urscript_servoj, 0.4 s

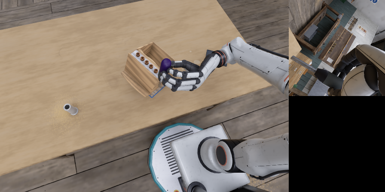R joints 18 -1 128 -53 -140 14, 436 168 346, 50 87 -3, -87 50 0, 30, tips 22 43 175, 30 94 178, 6 95 177, -18 96 174, -40 94 155. Torso joints 415. Base. Camera 196 347 838, 32 -14 -94, -32 -95 3
servoj([0.3220, -0.0136, 2.2411, -0.9314, -2.4489, 0.2485])
rq_move(198)
set_thumb([0.022, 0.043, 0.175])
set_index([0.030, 0.094, 0.178])
set_middle([0.006, 0.095, 0.177])
set_ring([-0.018, 0.096, 0.174])
set_little([-0.040, 0.094, 0.155])
set_torso([0.415])
set_base([0.000, 0.000, 0.0000])

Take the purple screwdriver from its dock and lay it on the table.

servoj([0.3211, -0.0148, 2.2404, -0.9320, -2.4475, 0.2491])
rq_move(226)
set_thumb([0.020, 0.065, 0.168])
set_index([0.029, 0.079, 0.174])
set_middle([0.006, 0.089, 0.176])
set_ring([-0.017, 0.093, 0.173])
set_little([-0.039, 0.095, 0.155])
set_base([0.000, -0.124, 0.0016])
